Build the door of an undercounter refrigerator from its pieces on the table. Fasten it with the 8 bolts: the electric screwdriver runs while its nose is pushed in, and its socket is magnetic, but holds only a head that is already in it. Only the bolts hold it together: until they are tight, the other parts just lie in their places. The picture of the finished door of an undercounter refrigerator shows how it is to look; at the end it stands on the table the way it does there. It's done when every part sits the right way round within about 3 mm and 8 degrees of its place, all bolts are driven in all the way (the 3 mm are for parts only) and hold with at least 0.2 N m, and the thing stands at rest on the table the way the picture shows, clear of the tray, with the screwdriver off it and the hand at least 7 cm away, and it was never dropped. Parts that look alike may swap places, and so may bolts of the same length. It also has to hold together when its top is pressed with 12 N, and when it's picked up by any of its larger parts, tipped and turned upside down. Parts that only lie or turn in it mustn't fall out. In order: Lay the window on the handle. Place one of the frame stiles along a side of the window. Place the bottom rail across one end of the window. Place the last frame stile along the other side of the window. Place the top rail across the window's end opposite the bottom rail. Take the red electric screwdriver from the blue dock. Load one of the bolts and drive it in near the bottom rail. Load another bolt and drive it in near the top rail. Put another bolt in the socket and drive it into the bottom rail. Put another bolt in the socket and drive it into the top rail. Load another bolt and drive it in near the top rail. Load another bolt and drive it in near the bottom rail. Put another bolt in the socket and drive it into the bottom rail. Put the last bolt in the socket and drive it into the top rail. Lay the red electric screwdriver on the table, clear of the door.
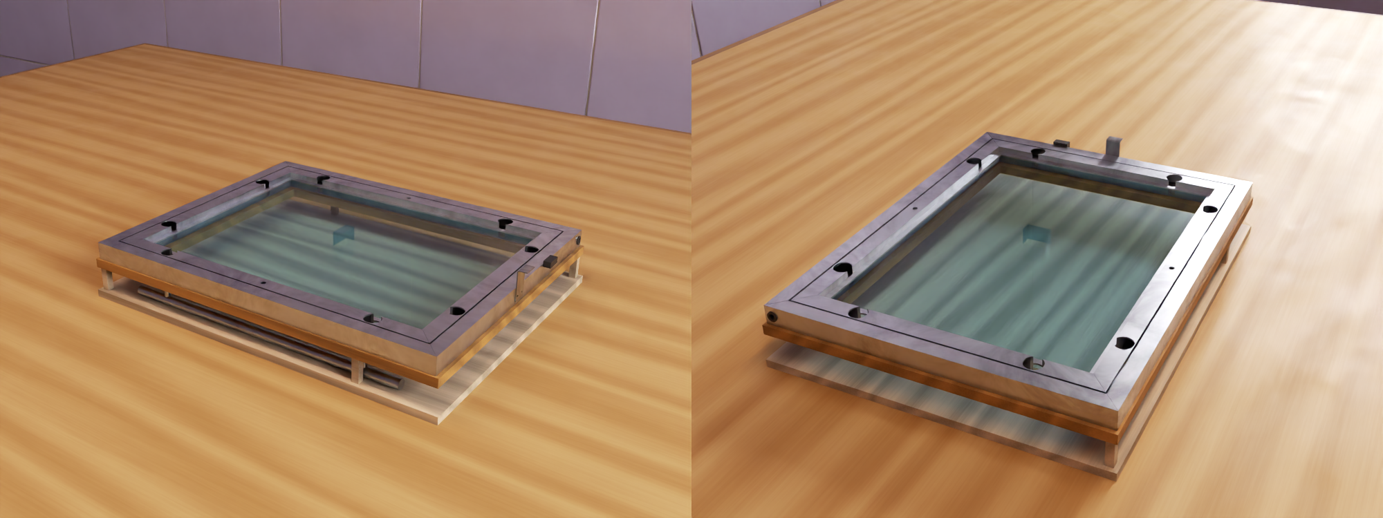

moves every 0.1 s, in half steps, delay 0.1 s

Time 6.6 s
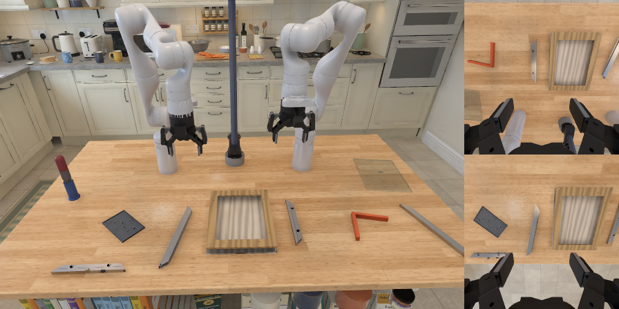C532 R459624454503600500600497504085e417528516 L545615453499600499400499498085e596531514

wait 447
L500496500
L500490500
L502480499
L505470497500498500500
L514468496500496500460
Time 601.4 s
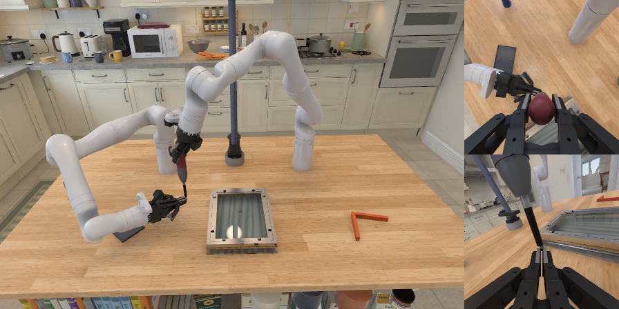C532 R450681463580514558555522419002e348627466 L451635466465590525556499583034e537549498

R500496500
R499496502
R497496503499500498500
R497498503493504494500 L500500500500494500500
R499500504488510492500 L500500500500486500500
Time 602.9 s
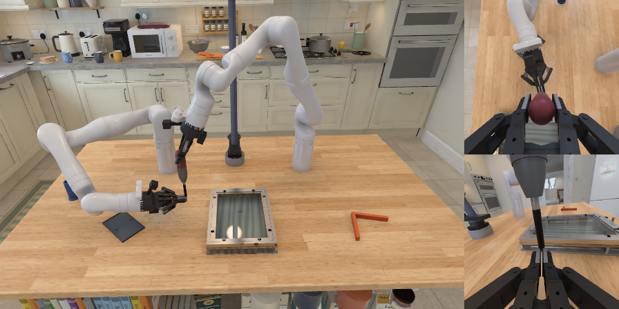C532 R450681465598513517516509402002e326629495 L451635465457590499494499600034e541538516

R499500498492504500500 L500496500498494499500
R499500496488490498500 L500498500498516499500
R499500496486482498500 L500496500500526500500
R499502498487482496500 L502498499500526500500
R501500498492492498500 L502498499500512500500
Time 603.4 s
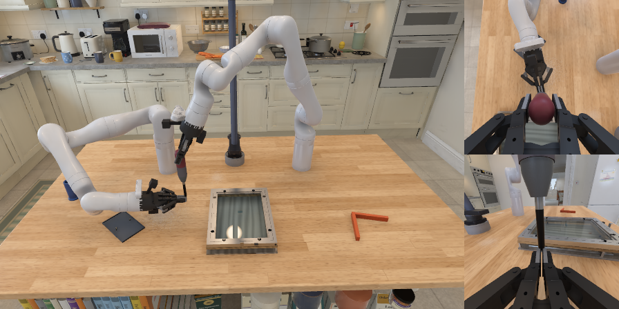C532 R449681464597513522522498403002e327630493 L451634465457590502504500600034e541539514

R500498500498504499500 L503498497500496500500
L502498499500492500500
hold
L500500500499498498500
R500500500
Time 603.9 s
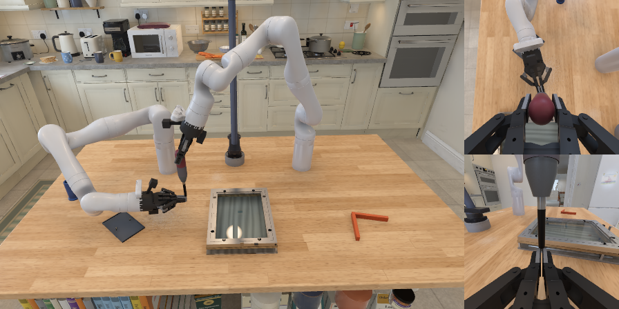C532 R449681464597513520521497402002e326630494 L451634465457590501501499600034e541539515

hold
hold
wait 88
L500498500
R500500500500500500514
R500500500500500500508
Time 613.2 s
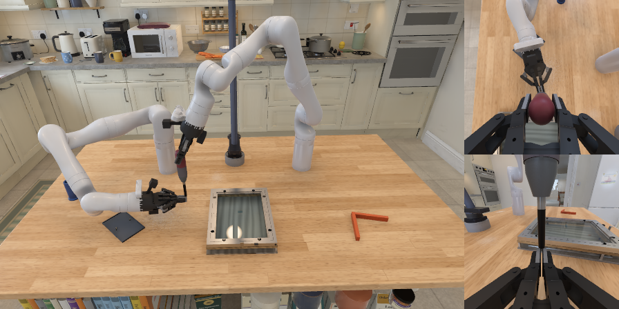C532 R449681464597513520521497402002e326630494 L451634465457590501501499600034e541539515

hold
hold
hold
hold
R498500499 L500492500
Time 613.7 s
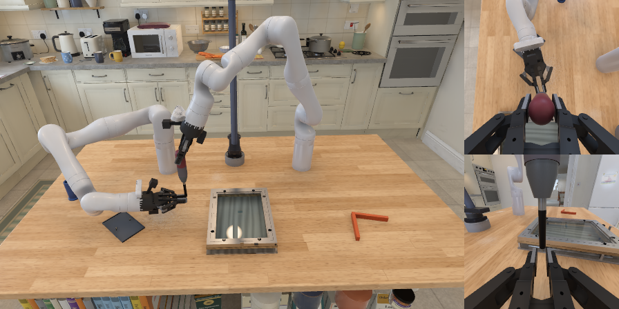C532 R449681464597513520521497402014e326630494 L451635465457590501501500600034e541539515

R490500497 L500486500
R479500494499498502500 L505480497
R465500492496496505500 L514474494500502500500
R453498488491492510486 L529470486500504500500
R439496482484488518500 L547470477499506502500
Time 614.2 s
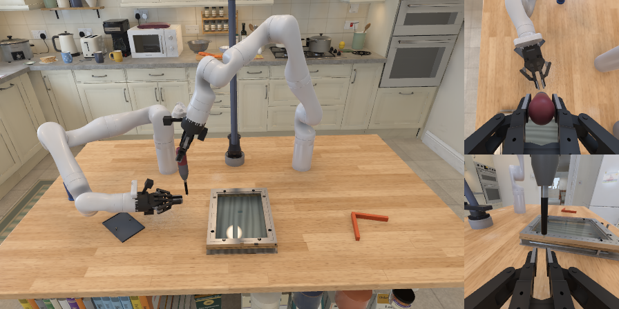C532 R442681463596517522523495403014e326626495 L454630463457590501502500600034e543538515

R431496479477480527500 L563478471502508501500
R428496476468474536500 L580490464502510501500
R426498474464470542500 L590496458500510500500
R426496469461468545500 L596500458500510500500
R426500469461466545500 L596504458500512500500
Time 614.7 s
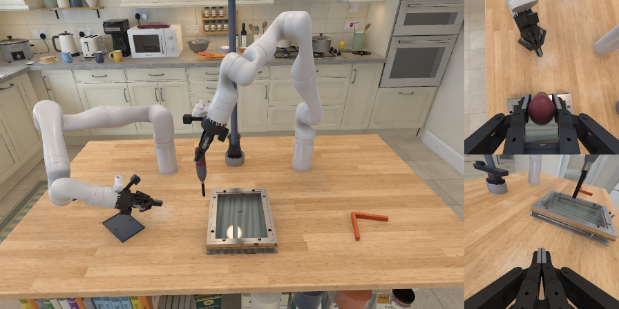C532 R424680456579553531547480414000e333600491 L475627454457590505511500599034e554535512

R424502467461466547500 L597508456500512500500
R422506468461468547500 L597508456500512500500
R422506466461468547500 L598510459502512499500
R424510469461468547500 L596514458502512499500
R424510469461468547500 L595514456500510500500
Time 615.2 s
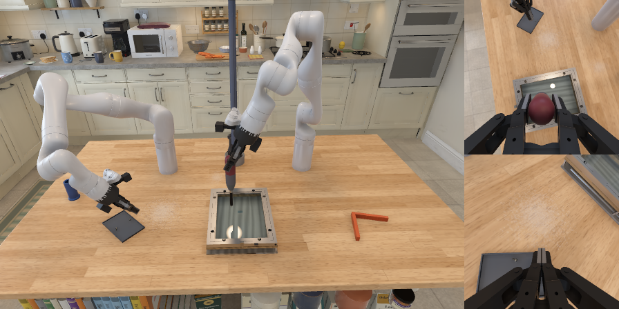C532 R404682448541588524577480440000e345577492 L500630443458590510522499598034e563535505

R424512469461470547500 L594518457500510500500
R431518471466472542500 L594520457500510500500
R445522475471476535500 L587522460501510498500
R462522482477482527500 L575524466501510498500
R474520488484488518500 L558528476500508500500
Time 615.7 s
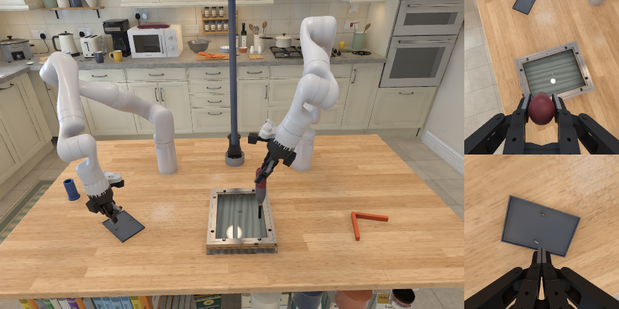C532 R387687441507600503593495463000e354563495 L523636432459590514531499595034e570539495

R489518495491494510500 L539526482500504500500
R496514499 L522522490500502500500
L507516496
L502512499
hold
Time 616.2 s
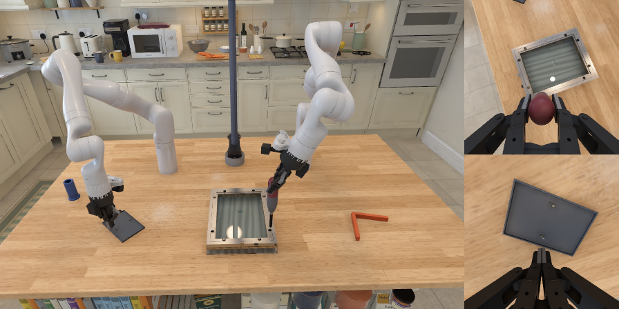C532 R386690441502600499594497466000e356562494 L529641430459590515533499594034e572541491

hold
hold
hold
hold
hold
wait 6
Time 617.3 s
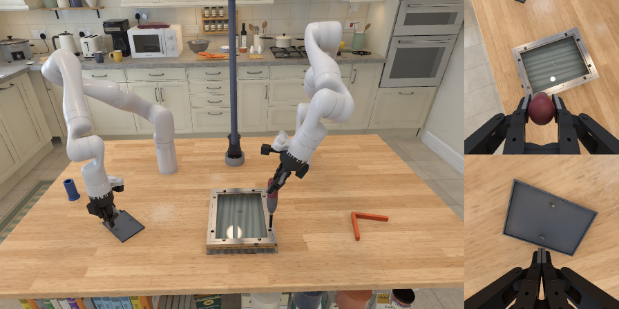C532 R386690441502600499594497466000e356562494 L529641430459590515533499594034e572541491

hold
hold
hold
hold
hold
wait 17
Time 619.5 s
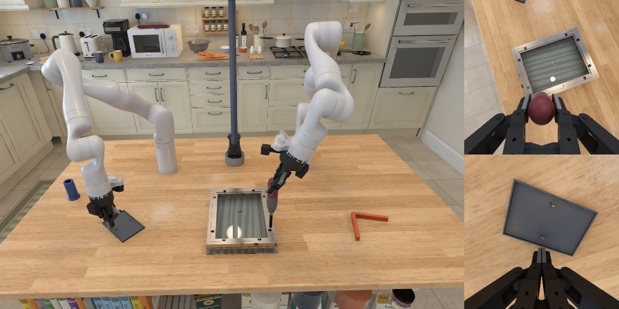C532 R386690441502600499594497466000e356562494 L529641430459590515533499594034e572541491

hold
hold
hold
hold
hold
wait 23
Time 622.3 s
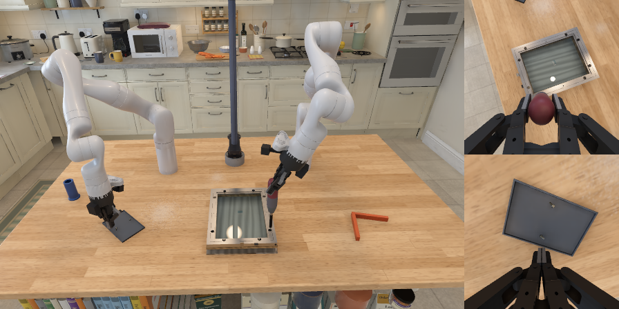C532 R386690441502600499594497466000e356562494 L529641430459590515533499594034e572541491

hold
hold
hold
hold
hold
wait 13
